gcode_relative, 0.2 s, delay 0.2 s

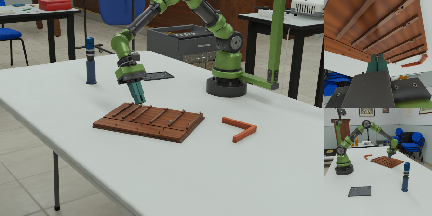R 488 84 74, -2 55 -84, -100 -3 0, 6. Camera 1341 1396 598, -55 -76 -33, -81 58 2

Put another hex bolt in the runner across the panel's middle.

G91 G1 X-1.7 Y11.4 Z-9.9 A0.9 B0.6 C3.4 S0.1
